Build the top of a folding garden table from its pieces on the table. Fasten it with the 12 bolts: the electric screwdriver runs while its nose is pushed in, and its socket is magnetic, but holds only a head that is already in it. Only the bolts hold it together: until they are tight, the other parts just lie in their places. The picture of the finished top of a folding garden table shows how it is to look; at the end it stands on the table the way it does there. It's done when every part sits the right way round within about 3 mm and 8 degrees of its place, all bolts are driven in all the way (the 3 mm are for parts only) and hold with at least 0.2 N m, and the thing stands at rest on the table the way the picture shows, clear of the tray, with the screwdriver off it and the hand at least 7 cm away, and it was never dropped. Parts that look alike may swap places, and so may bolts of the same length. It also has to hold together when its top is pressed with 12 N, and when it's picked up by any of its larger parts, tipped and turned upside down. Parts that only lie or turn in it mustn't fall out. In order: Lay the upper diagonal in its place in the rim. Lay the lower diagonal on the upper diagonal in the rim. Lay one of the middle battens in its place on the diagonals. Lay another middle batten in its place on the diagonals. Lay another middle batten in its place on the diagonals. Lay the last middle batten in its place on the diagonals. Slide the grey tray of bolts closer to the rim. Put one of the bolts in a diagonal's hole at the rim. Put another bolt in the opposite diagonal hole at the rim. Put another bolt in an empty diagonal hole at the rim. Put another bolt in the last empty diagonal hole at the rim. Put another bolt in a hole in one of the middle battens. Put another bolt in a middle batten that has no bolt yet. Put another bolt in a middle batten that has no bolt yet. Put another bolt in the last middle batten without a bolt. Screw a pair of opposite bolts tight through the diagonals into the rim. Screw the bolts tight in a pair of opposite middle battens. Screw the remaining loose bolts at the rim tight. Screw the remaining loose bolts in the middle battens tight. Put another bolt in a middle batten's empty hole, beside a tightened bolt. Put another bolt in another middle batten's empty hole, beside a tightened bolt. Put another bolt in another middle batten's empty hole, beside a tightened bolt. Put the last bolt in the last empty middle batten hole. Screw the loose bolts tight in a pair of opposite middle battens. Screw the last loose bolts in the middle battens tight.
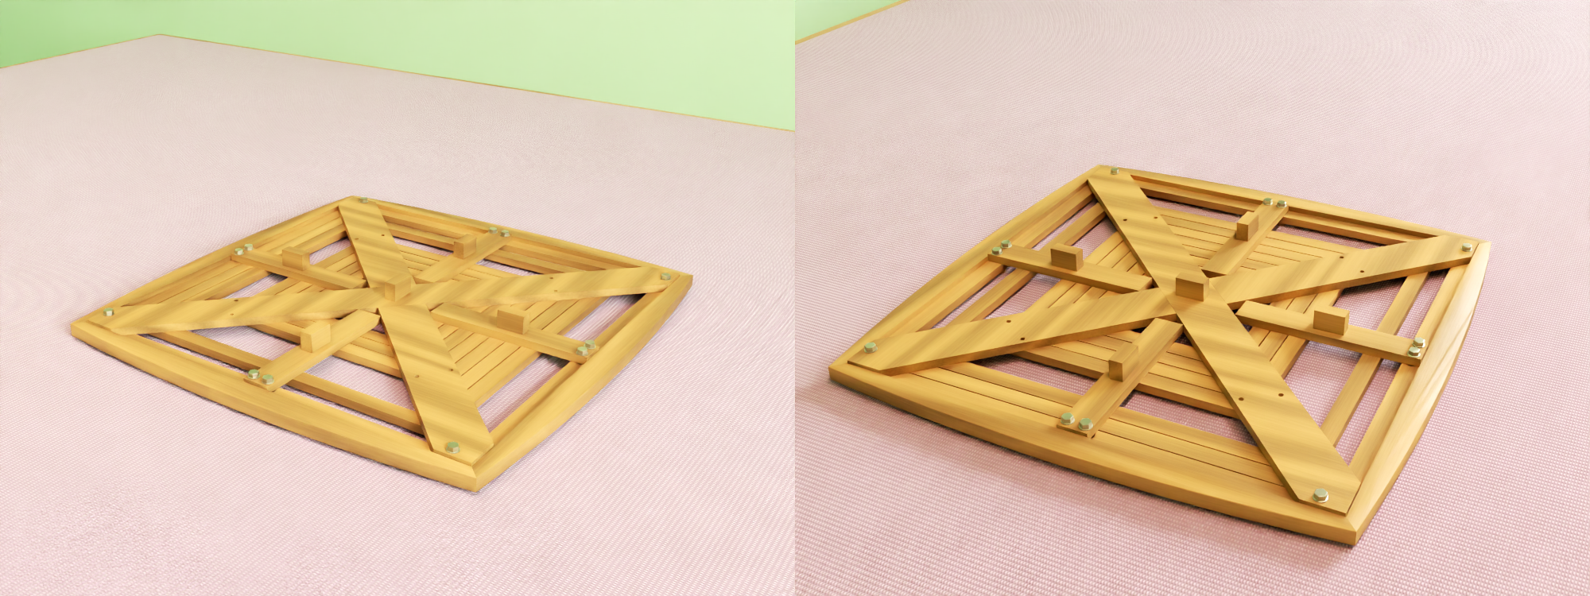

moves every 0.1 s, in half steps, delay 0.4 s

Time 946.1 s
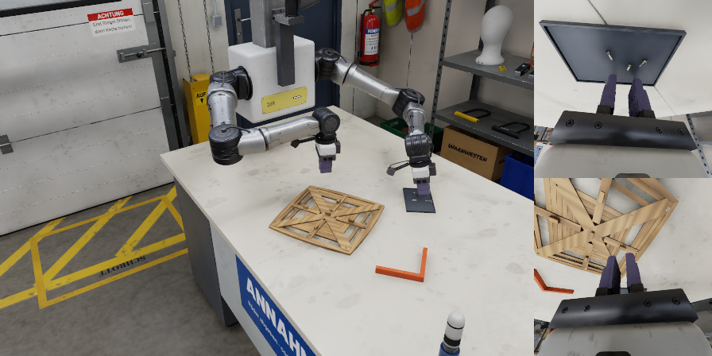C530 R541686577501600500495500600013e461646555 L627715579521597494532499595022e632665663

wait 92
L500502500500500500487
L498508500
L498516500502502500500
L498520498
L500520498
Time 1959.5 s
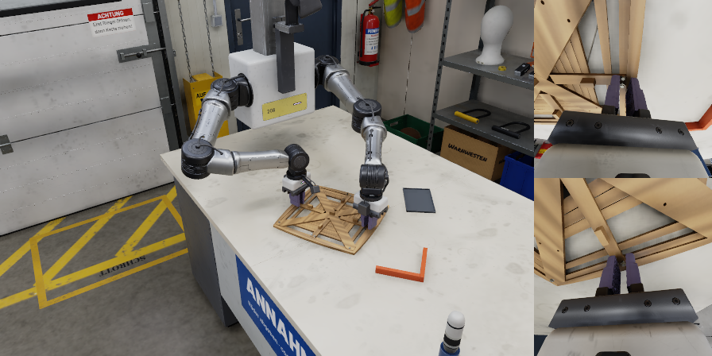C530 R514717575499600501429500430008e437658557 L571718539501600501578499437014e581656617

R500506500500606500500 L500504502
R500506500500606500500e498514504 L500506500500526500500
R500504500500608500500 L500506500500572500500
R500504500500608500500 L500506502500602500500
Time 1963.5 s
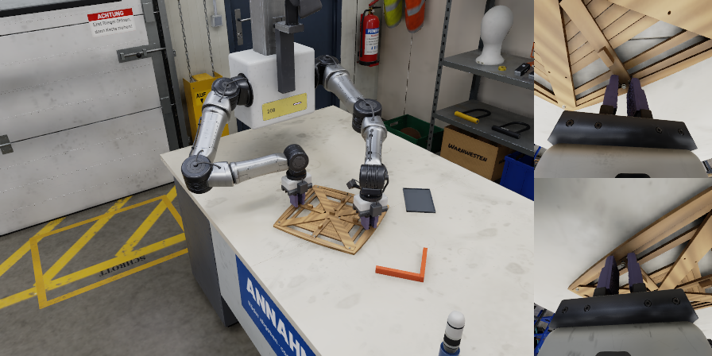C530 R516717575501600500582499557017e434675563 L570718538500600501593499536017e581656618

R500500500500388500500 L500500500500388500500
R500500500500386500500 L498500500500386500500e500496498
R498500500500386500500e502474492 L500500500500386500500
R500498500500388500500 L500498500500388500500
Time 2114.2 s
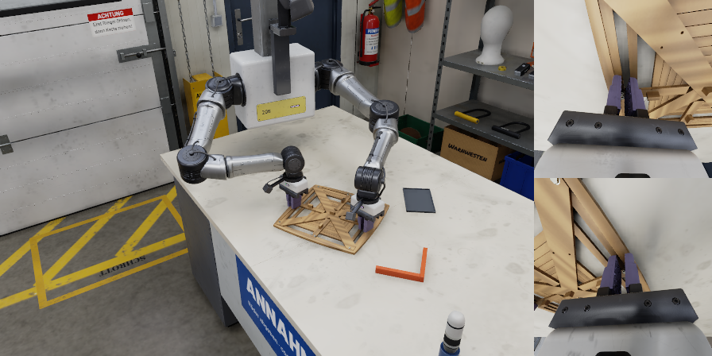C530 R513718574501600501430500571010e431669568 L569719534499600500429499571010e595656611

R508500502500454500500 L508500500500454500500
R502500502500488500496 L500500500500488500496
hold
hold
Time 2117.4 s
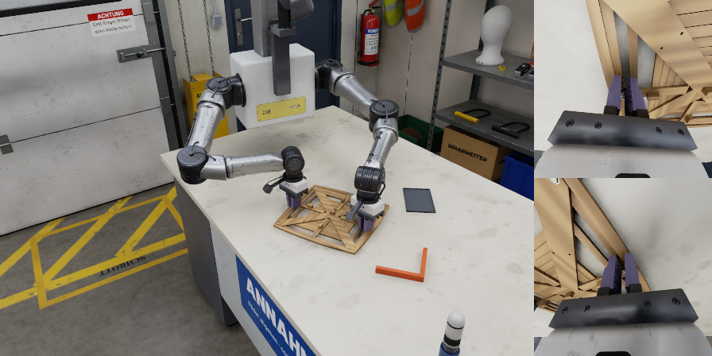C530 R513718574501600501430500571010e431669569 L568719534499600500429499571010e595656611

R506498500500454500500 L508500502500454500500
hold
R500500500500500500500
hold
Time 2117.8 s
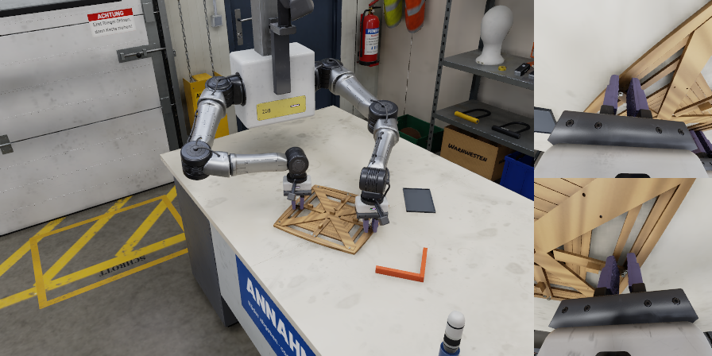C530 R515718572500600501400500494016e435664567 L572719533499600499400499493016e594656611

hold
hold
hold
hold
hold
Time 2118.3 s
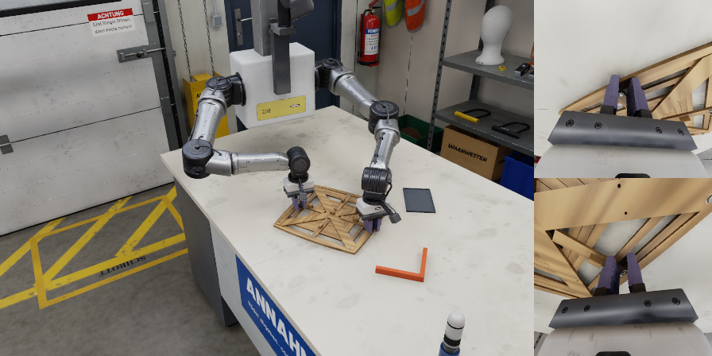C530 R516718572500600501403500474016e435663566 L574719534499600499404499473016e595657611

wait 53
R500500500500500500494 L500500500500500500494
R500502500
R498502502500500500490 L498500500500500500490
hold
hold
L500500500
hold
hold
L500500500500502500500
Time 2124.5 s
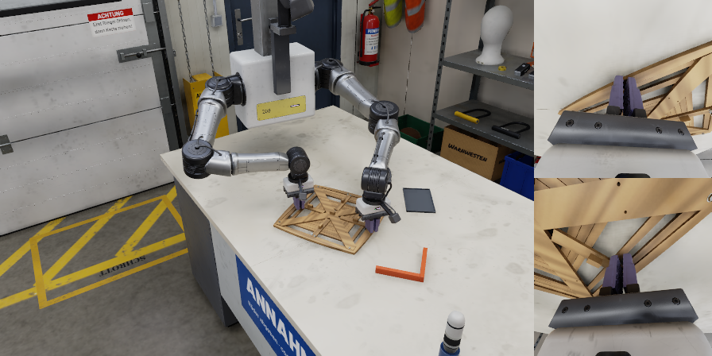C530 R516718572500600501403500474005e435663566 L573719534499600499404499473005e595657611

R496500498500534500500 L496500500500534500500e500494498
R488500498500580500500 L488500498500580500500
R484500500500604500500 L484500500500606500500
R484500504500612500500 L484500504500610500500e500496500
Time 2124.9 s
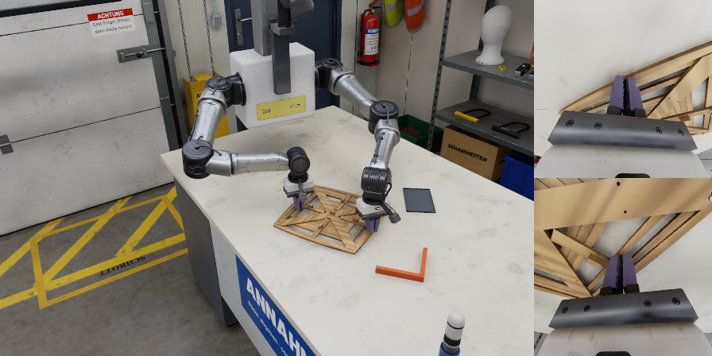C530 R516718572500600501403500474005e435663566 L573719534499600499404499473005e595657611

R486500508500612500500e486514508 L486500508500612500500
R488500510500612500500 L488500510500612500500
R490502512500612500500 L492502512500612500500
R492502514500610500500 L494500514500610500500
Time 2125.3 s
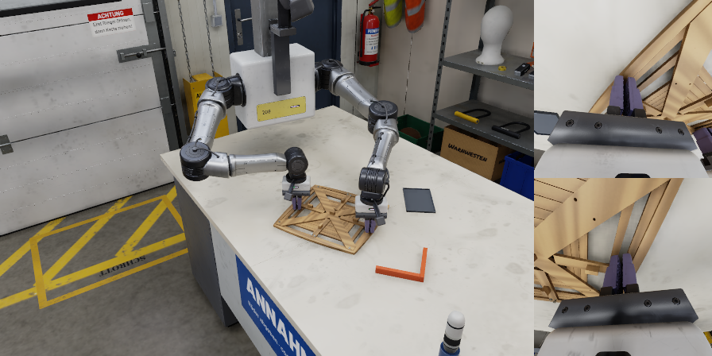C530 R514718573500600501403500523005e433666567 L571719533499600500403499523005e594656611

R496500510500578502500 L496500510500578500500
R498500504500534502505 L500500504500532500505
hold
L500500500500500500500
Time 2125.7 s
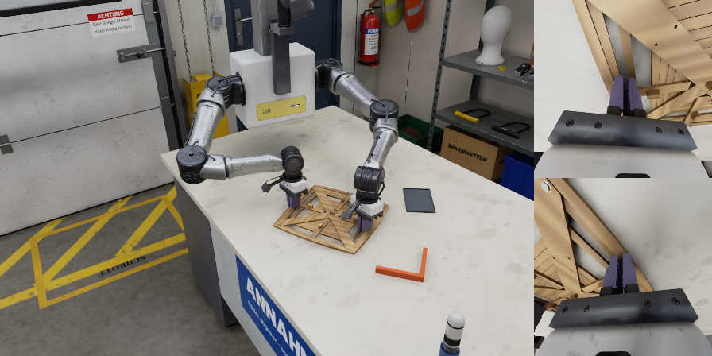C530 R512718574501600501454500589005e430670569 L567719535499600501454499589005e595655611

hold
L500498500
hold
hold
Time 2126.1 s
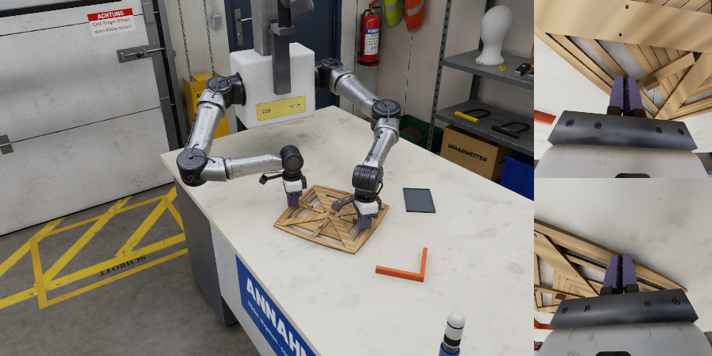C530 R512718576501600500488500599005e430673570 L566719537499600501487499599005e597656612

hold
R500500500500498500500 L500500500500498500500
R502500496500466500500 L502500494500466500500e494494496
R504500490500420500500 L504500488500420500500
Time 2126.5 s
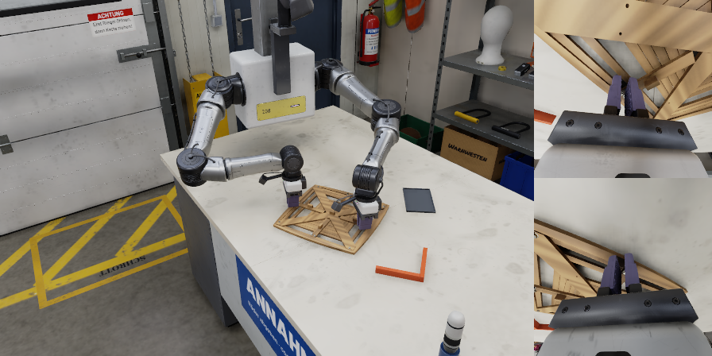C530 R512718576501600501488500599010e430673570 L567719537499600501487499599010e597656612

R508500486500394500500 L506500486500396500500
R510500486502388500500 L510502488500390500500
R512500490502388500500 L512502492500388500500e494498496
R514498494500388500500 L514500494500386500500
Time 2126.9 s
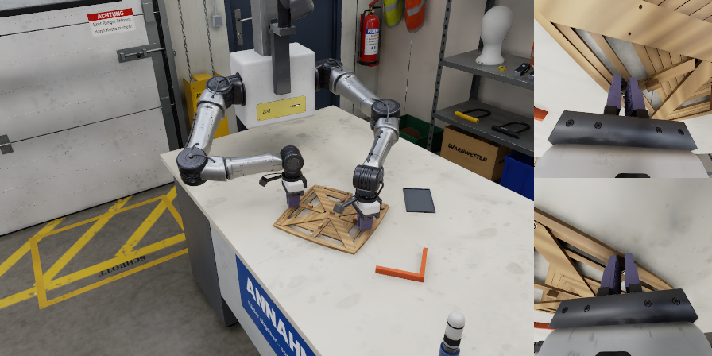C530 R512718575500600501469500595010e430672570 L567719536499600501468499595010e596655612

R516498498500388500500 L516498496500388500500
R518498500500390500500 L516500500500390500500
R512500500500422500500 L512502502500422500500e506498502
R504500500500468500496 L506500500500468500496
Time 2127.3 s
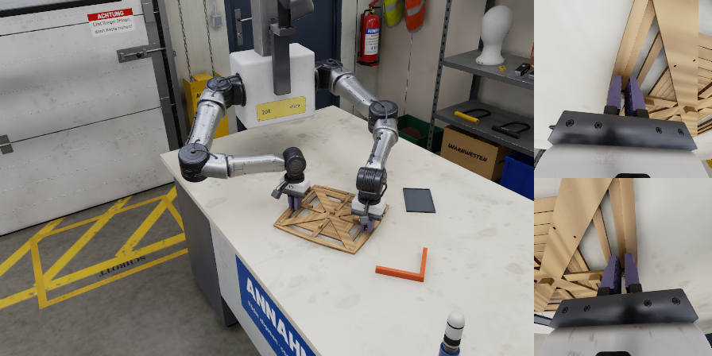C530 R514718573500600502408499540010e432667568 L570719534499600500408499539010e594656611

hold
L498500500
hold
hold
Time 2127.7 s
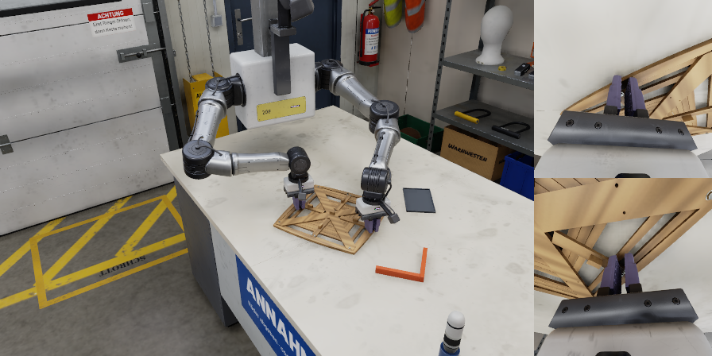C530 R516718572499600501403499474010e435664566 L574719534499600499404499474010e595656611

hold
hold
hold
hold
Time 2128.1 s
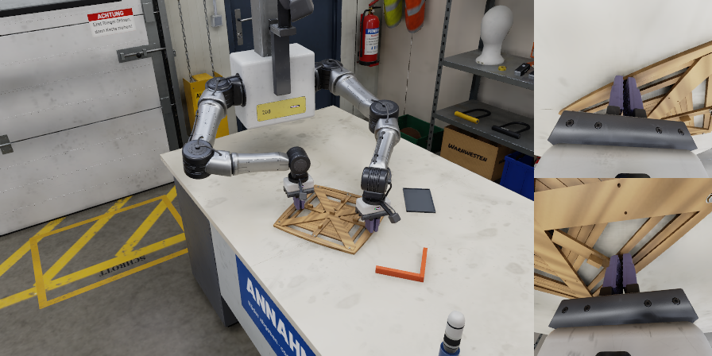C530 R516718572499600501403499474005e436664566 L573719534499600499404499473005e595656611

R496502500500534500500 L496502500500534500500
R488502500500580500500 L488502500500580500500
R484502502500604500500 L486502502500604500500
R484502506500610500500 L484502504500610500500e498496500
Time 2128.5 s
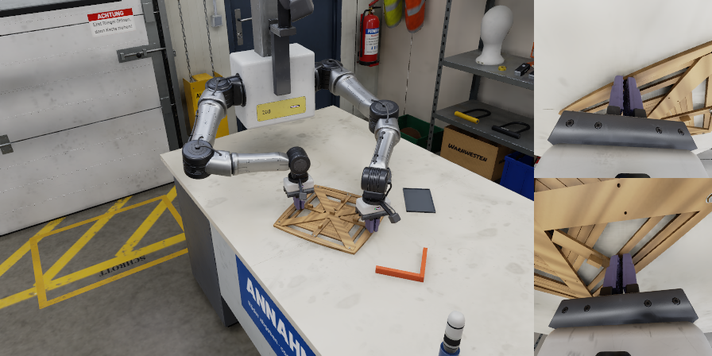C530 R516718572499600501403499474005e435664566 L573719534499600499404499473005e595656611

R486502508500612500500 L486502508500612500500
R488502512500614500500 L488500510500614500500
R490500514500612500500 L492500514500612500500e512496506
R494500514500610500500 L494500514500610500500
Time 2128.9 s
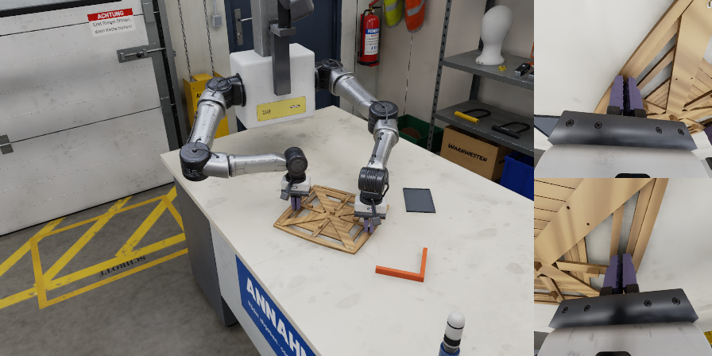C530 R514718572500600501406499533005e433666567 L570719533498600500405499533005e594656611

R498500510500578500500 L498500510500578500500
R498500504500534500514 L500500504500532500514
R500500500500506500505 L500500500500506500504
R500500500
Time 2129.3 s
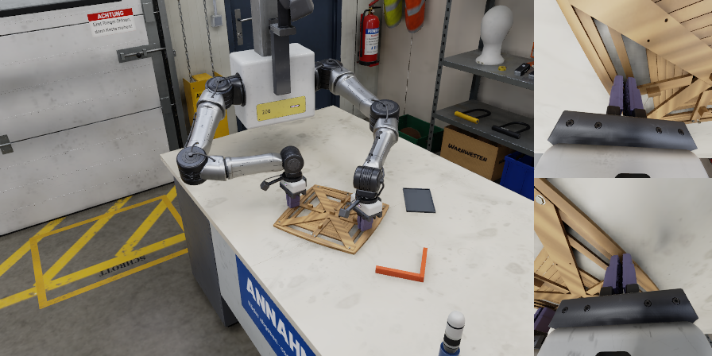C530 R512718575501600501463499593005e430671569 L567719536499600501463499593005e596656611

hold
hold
hold
hold
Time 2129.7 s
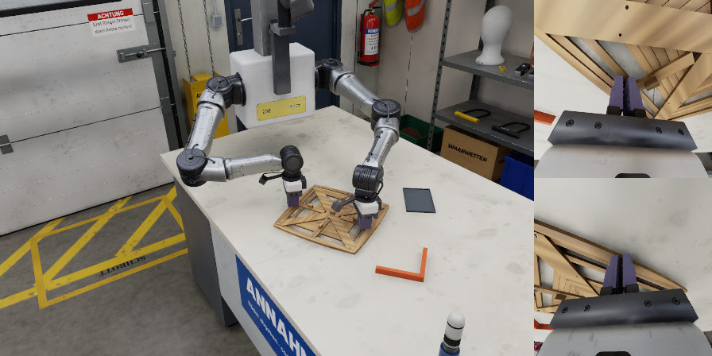C530 R512718576501600501488499599005e430673570 L567719537499600501487499599005e597656612

hold
hold
R502500496500466500500 L502500496500466500500
R504500490500420500500 L504500490500420500500e490498494
